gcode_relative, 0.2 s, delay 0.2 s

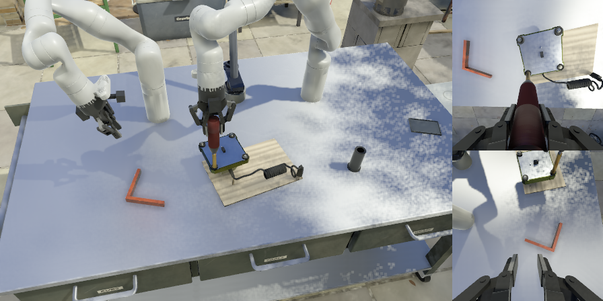R 360 -457 241, -1 35 -94, 100 0 -1, 31. L 454 -164 279, 20 -1 -98, -1 100 -1, 38. Camera 1248 -285 1064, -66 13 -74, 20 98 0

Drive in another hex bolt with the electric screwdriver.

T2 G91 G1 X0.0 Y0.0 Z0.0 A0.0 B0.0 C0.0 S0.0
